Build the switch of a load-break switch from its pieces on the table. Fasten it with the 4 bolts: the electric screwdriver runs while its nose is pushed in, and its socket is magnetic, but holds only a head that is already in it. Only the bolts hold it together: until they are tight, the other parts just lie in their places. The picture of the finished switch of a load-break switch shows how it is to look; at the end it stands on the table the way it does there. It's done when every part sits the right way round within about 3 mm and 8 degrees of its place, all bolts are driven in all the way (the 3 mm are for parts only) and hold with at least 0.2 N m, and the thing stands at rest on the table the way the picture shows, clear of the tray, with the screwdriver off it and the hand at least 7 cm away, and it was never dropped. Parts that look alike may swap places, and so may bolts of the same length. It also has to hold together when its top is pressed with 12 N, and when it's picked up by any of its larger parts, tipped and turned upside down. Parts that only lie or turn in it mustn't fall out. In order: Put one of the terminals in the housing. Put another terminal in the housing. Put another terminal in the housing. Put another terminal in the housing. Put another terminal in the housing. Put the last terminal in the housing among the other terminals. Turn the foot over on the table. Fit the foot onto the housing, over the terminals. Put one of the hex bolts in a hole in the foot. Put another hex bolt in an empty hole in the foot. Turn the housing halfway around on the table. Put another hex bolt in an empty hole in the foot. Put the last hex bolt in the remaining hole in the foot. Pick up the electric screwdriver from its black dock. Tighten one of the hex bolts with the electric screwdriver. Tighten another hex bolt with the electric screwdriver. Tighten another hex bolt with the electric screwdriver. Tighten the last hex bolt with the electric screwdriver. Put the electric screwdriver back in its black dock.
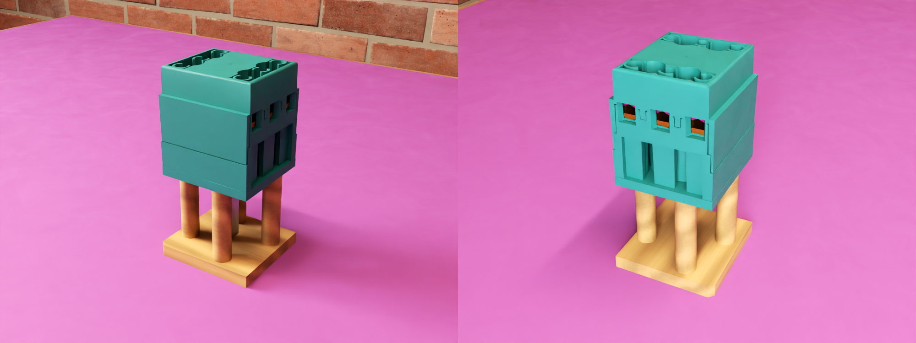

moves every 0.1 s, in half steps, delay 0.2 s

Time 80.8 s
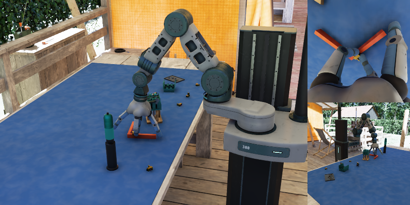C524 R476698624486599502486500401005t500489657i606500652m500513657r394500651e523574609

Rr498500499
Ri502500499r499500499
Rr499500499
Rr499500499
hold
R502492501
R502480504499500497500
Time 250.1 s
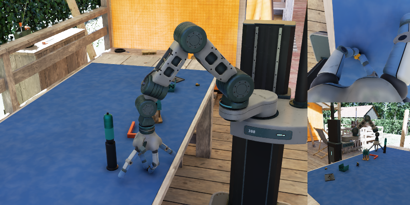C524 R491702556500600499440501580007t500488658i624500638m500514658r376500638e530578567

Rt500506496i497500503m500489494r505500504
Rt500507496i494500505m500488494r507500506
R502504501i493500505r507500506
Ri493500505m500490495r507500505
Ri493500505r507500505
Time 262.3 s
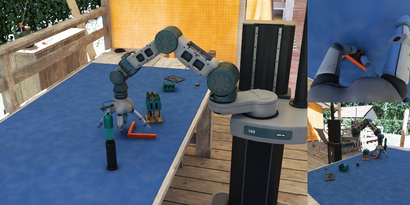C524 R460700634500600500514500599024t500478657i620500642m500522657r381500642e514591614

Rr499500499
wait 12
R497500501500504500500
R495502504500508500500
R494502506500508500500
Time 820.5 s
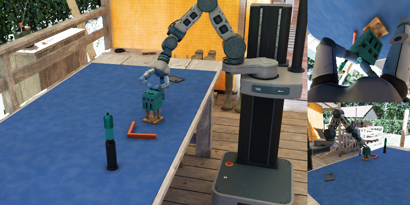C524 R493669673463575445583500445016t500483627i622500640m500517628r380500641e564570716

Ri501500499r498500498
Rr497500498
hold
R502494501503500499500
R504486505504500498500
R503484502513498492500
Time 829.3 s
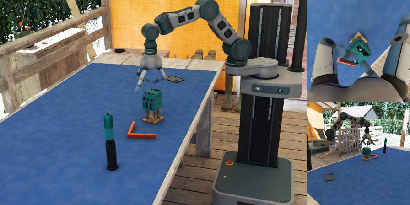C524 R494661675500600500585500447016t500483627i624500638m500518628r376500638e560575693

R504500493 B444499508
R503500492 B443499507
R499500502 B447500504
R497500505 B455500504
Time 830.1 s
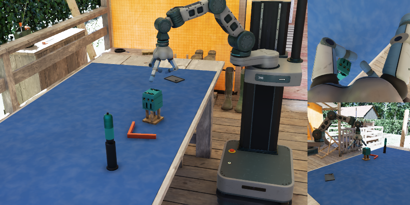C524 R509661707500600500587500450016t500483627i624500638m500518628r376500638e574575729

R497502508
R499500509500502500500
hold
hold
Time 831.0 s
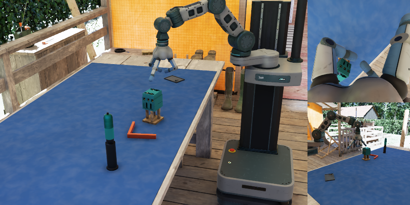C524 R509661709500600500586500449016t500483627i624500638m500518628r376500638e574575730

hold
R499500504
R504504515500502500500t500502498i499500501m500497497r501500501
R508510532500504500500t500505496i496500503m500492494r504500504
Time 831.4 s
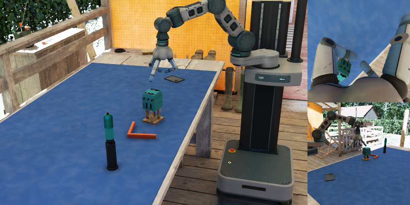C524 R509661709500600500586500449016t500483627i624500638m500518628r376500638e574575730

R510516560500508500500t500507494i493500506m500488490r507500506
R513522581500510500500t500506495i493500506m500490492r507500506
R514524597500512500500t500498504i504500497m500504505r497500497
R517524600500512500500
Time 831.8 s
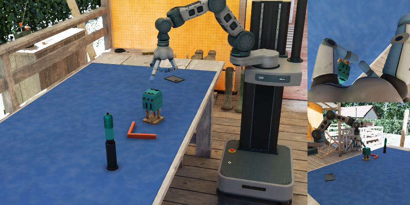C524 R510663715500600500585500447004t500487624i621500641m500511622r379500641e575574734

R516528605500512500500
R517532608500514500500
R518532606500514500500
R519528604500512500500
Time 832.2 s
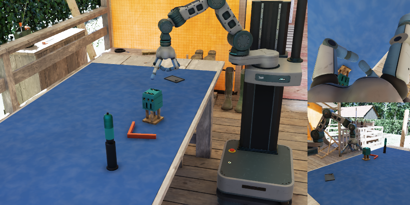C524 R513669736500600500580500440009t500486627i623500639m500514626r377500639e577571744

R520528603502512501500
R521528606502514501500
R522530607500514500500
R524530611500514500500
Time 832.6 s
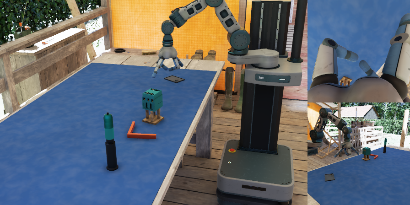C524 R517675758500600500574500433010t500485627i624500638m500515627r376500638e577570755

R522530611500514500500
R518530609501512498500
R516530605503512499500
R518528599502512501500
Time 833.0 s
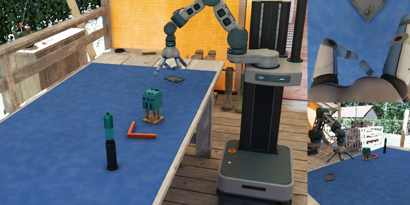C524 R521681780500600500567500426010t500485627i624500638m500515627r376500638e576571767

R515524585502512501500
R512520568500508500500
R508514546500506500500
R505508528
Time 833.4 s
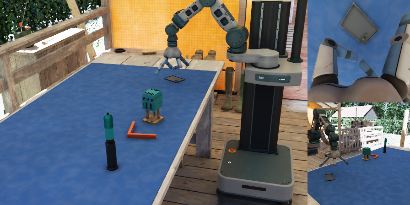C524 R525687801500600500560500420010t500485627i624500638m500515627r376500638e575575779

R504504512502502501500
hold
hold
hold
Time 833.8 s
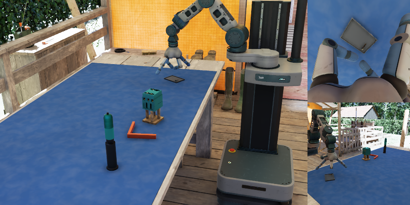C524 R526689808500600500558500419010t500485627i624500638m500515627r376500638e574576784

hold
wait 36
B499500500
B492500500
B478500500
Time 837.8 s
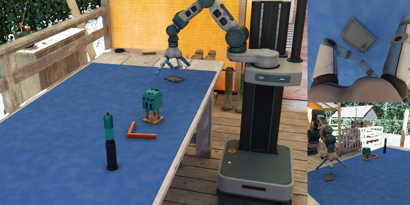C524 R526689808500600501558500419010t500485627i624500638m500515627r376500638e574576784

B464500500
B452500500
B446500500
B444500500
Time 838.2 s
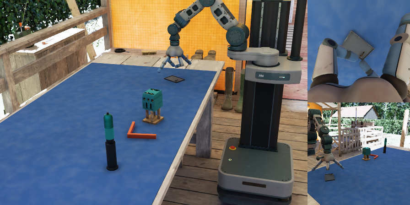C524 R529689819500600501558501418010t500485627i624500638m500515627r376500638e577576792

B447500500
B454500500
B466500500
B481500500
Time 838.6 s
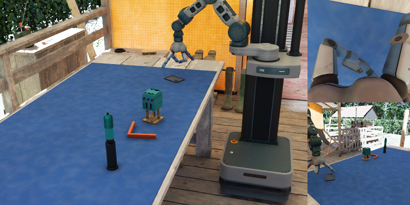C524 R536689842500600500558500418010t500485627i624500638m500515627r376500638e583576815

hold
hold
hold
hold
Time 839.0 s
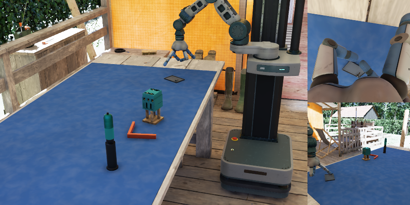C524 R538689848500600500558500419010t500485627i624500638m500515627r376500638e586576824

R501498503
hold
R500500500
hold
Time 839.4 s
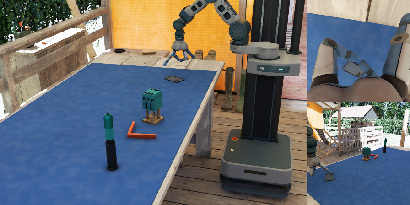C524 R538689848500600501558501418010t500485627i624500638m500515627r376500638e586576824

hold
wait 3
R498502492500498500500
R493506471500492500500
R489512444500482500500
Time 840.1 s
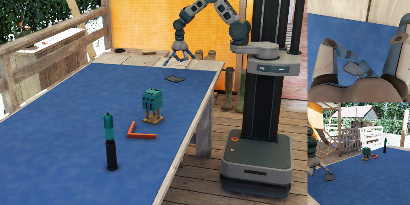C524 R538689848500600501558500418010t500485627i624500638m500515627r376500638e586576824

R485518422500474500500
R481522407500470500500
R477520398500468500500
R476518392500468500500
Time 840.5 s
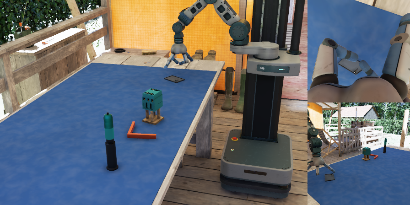C524 R536692836500600500569500427010t500485627i624500638m500515627r376500638e584576819

R479522392500468500500
R481526403500470500500
R485530425499476502500
R492532451499484502500
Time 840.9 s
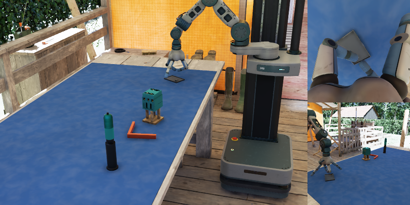C524 R531697814500600501583500445010t500485627i624500638m500515627r376500638e580578807

R497536479
R499530494
R500516500
hold
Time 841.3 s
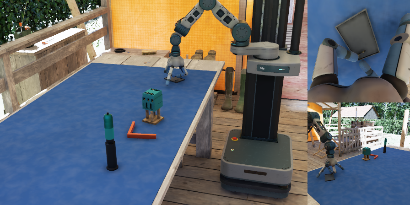C524 R529704805500600501588500453010t500485627i624500638m500515627r376500638e575582801

hold
hold
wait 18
R500502500500508500500
R500504500500522500500
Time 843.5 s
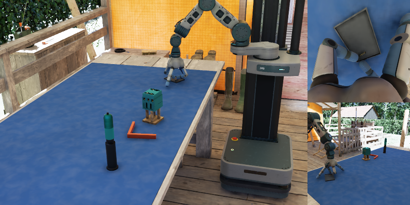C524 R529705805500600500588500453010t500485627i624500638m500515627r376500638e574583801

R500504500500530500500
R500504500500532500500
R500506500500522500500
R500508500500510500500
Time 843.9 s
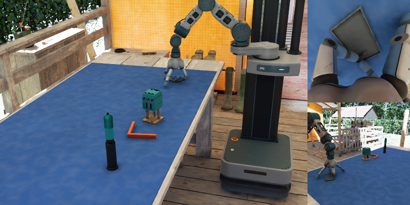C524 R529706805500600500582500442010t500485627i624500638m500515627r376500638e574584801

R502510501
R502510501
R500510500
R500508500i501500499
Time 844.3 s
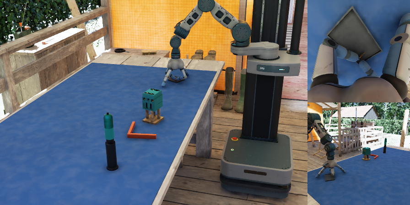C524 R529707805500600500575500434010t500485627i624500638m500515627r376500638e573585801

R500508500i501500499
Rr501500501
R502508501
Ri499500501r502500502
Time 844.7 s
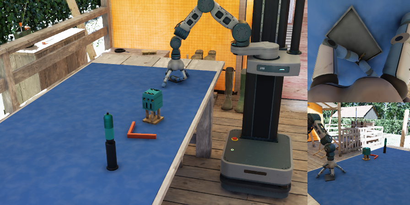C524 R529708805500600500575500434010t500485627i626500636m500515627r375500637e573585801

hold
R500506500i498500502r503500503
Rr504500504
Ri497500502
Ri497500503r504500504
Ri495500504
Rr504500504
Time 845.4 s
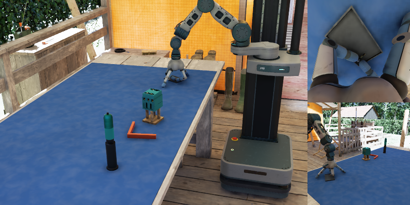C524 R529708805499600500575501434010t500485627i627500635m500515627r374500637e572586801

Ri494500506
Ri495500505
Ri494500505
Ri493500506
Rr505500504
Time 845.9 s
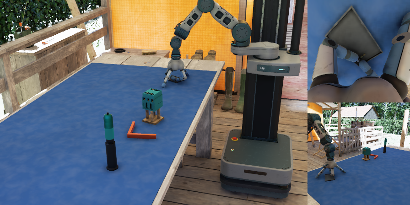C524 R529708805499600500575501434010t500485627i626500636m500515627r375500637e573585801

hold
Ri493500506r504500504
Rr506500505
Ri492500507
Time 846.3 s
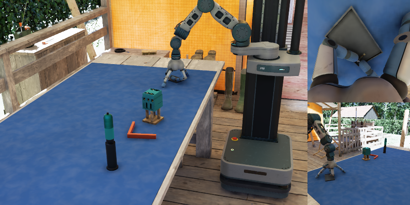C524 R529708806500600500575501434010t500485627i626500636m500515627r374500636e573586801

Rr507500506
Rr506500506
hold
Rr507500506
Ri492500507
R499506497i492500508
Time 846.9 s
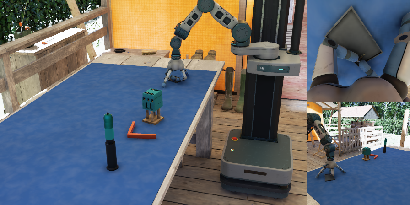C524 R529708806500600500575501434010t500485627i626500636m500515627r374500636e573586801

Rr508500507
R498506499
R498508499r508500507
Ri491500508r509500508
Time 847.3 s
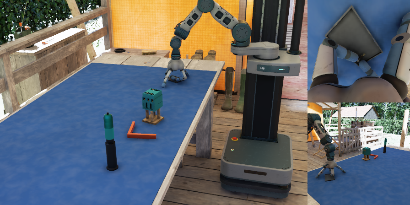C524 R529708805500600500575501434010t500485627i625500637m500515627r375500637e573585801

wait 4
Ri490500508
Rr509500508
Ri491500508
Ri490500509
Ri489500509r507500506
